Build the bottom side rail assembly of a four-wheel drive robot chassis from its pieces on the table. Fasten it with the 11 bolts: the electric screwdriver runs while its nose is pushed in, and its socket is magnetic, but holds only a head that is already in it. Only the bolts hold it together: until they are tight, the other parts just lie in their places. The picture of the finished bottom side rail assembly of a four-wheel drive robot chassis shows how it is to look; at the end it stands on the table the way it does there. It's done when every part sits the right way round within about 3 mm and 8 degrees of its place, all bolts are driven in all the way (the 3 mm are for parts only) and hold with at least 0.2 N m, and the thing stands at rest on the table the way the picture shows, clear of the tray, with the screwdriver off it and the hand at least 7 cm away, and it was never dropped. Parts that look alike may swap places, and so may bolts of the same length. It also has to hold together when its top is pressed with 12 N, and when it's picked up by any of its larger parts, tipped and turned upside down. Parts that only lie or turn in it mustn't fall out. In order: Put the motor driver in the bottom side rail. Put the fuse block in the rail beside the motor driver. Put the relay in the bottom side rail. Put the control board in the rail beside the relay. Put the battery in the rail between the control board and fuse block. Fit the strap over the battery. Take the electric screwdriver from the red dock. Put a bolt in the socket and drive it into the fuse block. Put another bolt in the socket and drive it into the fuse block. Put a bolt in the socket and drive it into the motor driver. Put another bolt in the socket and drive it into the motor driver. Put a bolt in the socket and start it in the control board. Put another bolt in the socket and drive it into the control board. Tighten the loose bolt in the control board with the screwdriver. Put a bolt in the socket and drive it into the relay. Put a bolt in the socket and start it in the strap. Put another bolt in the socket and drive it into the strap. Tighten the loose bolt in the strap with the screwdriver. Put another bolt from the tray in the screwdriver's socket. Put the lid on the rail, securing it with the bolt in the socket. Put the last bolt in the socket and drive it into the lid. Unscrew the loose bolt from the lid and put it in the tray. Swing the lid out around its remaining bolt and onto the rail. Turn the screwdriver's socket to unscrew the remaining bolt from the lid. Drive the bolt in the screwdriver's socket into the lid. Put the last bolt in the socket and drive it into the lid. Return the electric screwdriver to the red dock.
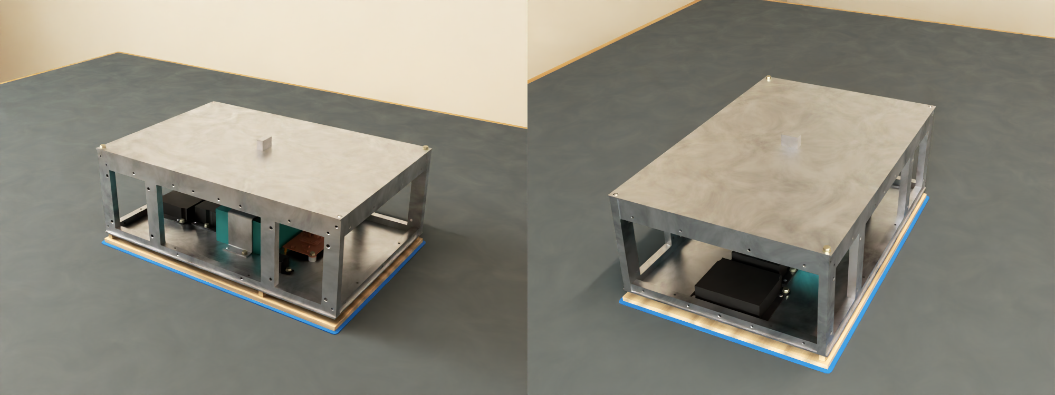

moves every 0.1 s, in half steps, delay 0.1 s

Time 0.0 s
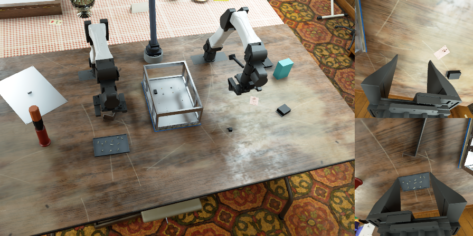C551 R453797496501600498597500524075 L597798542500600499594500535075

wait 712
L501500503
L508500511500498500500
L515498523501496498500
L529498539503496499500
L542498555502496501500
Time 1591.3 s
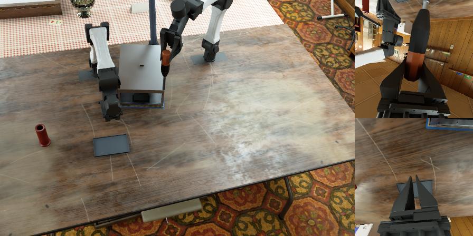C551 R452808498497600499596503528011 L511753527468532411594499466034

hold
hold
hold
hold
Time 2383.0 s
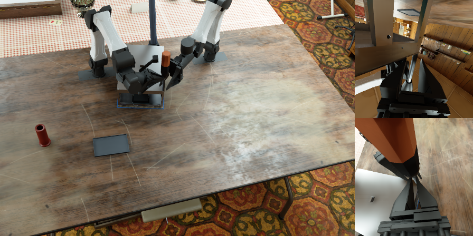C551 R507778527572560535542503409010 L512794528445508417584501445034

hold
hold
hold
hold
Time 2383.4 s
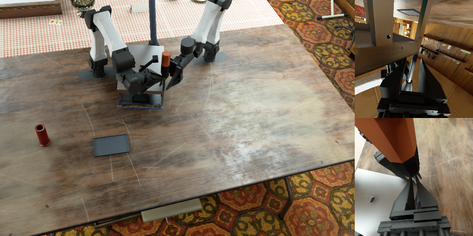C551 R507778527572560535542503409010 L512794528445508417584501445034

hold
hold
hold
hold
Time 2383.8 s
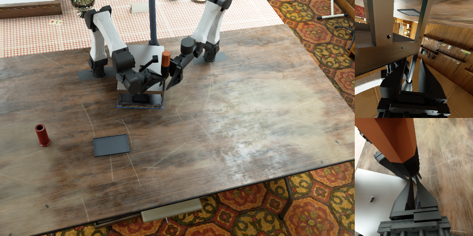C551 R507778527572560535542503409010 L512794528445508417584501445034

hold
hold
hold
hold
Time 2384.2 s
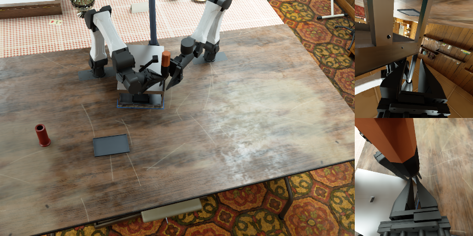C551 R507778527572560535542503409010 L512794528445508417584501445034

hold
hold
hold
hold
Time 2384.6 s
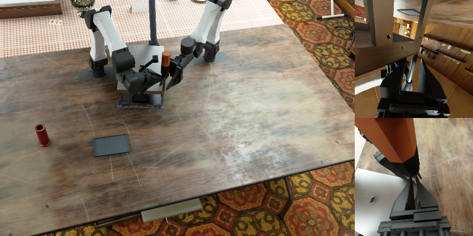C551 R507778527572560535542503409010 L512794528445508417584501445034

hold
hold
hold
hold
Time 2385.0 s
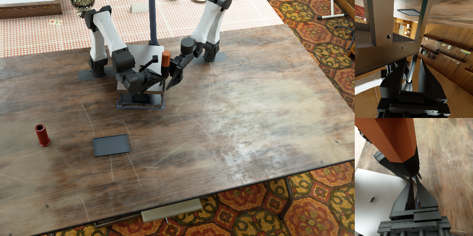C551 R507778527572560535542503409010 L512794528445508417584501445034

hold
R503498499501500498515
R503498499501500498504
hold
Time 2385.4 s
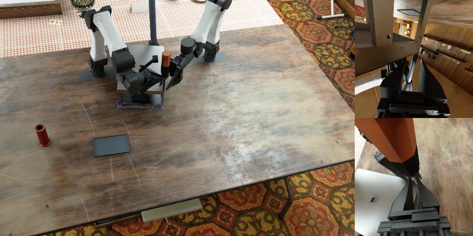C551 R507777527572559535542503409024 L512794528445508417584501445034

R501498498498500499497
hold
R503500499500500500497
hold
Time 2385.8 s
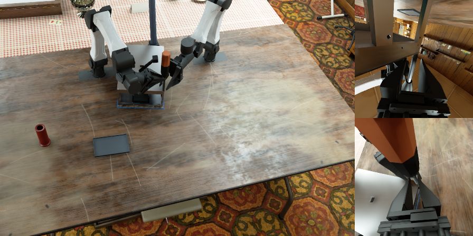C551 R507777527572559535542503409018 L512794528445508417584501445034

R501500498
hold
hold
hold
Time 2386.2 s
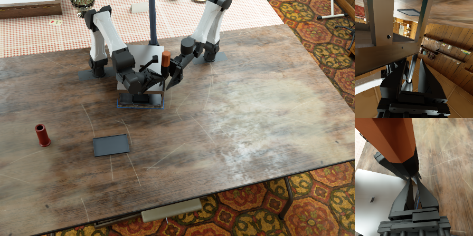C551 R507777527573559535542503409013 L512794528445508417584501445034

R500500500498500499504
hold
R500500500500500500497
hold
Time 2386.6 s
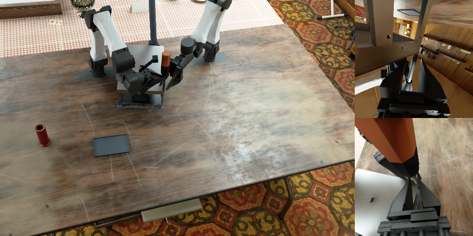C551 R507777527573559535542502409017 L512794528445508417584501445034

hold
hold
hold
hold
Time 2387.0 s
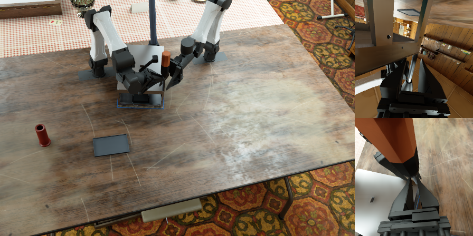C551 R507777527573559535542503409014 L512794528445508417584501445034

hold
R502500501
R504500500
hold
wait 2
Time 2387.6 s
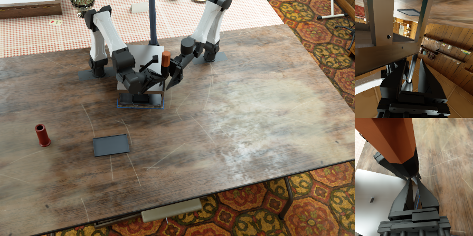C551 R508777527573559535541503409014 L512794528445508417584501445034

R503500499
hold
hold
hold
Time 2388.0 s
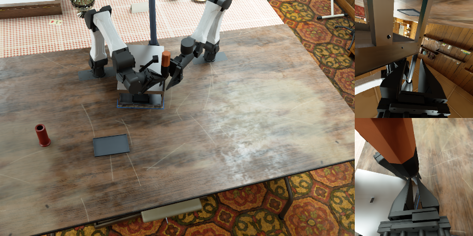C551 R508777527572559535541503409014 L512794528445508417584501445034

hold
hold
hold
hold
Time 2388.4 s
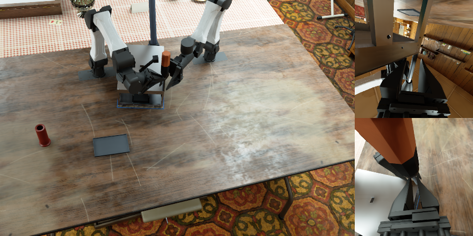C551 R508777527572559535541503409014 L512794528445508417584501445034

hold
R503500499501500498497
R503500499501500498496
hold
